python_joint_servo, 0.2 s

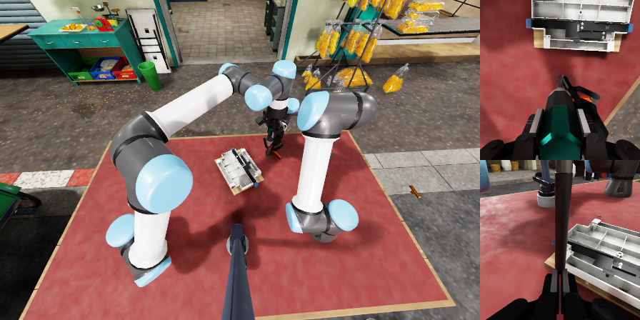R joints -4 34 94 60 65 10, 460 -208 105, -81 48 -35, 51 86 0, 2. L joints 47 30 58 88 90 -15, 438 -189 304, 0 -1 -100, 88 47 -1, 33. Camera -89 -5 852, 56 -4 -83, -6 -100 0
right.servo_j([-0.062, 0.586, 1.633, 1.042, 1.136, 0.173])
right.gripper.move(0.002)
left.servo_j([0.826, 0.526, 1.011, 1.535, 1.569, -0.253])
left.gripper.move(0.033)

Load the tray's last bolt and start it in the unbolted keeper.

right.servo_j([-0.058, 0.589, 1.628, 1.039, 1.141, 0.171])
right.gripper.move(0.017)
left.servo_j([0.826, 0.524, 1.013, 1.539, 1.571, -0.252])
left.gripper.move(0.000)
